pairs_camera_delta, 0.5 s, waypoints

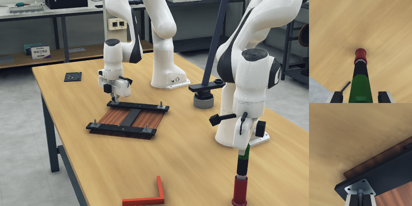R -192 -21 1962, 0 93 38, 71 27 -65, 7. L 265 126 1199, -1 92 39, 37 -36 86, 50. Camera 789, -1 -92 -39

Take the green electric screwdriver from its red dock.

R: position x=+0 y=+1 z=+0 grip=-7 | L: position x=+0 y=+20 z=+9 rotation rx=-0.1 ry=+0.1 rz=+0.0
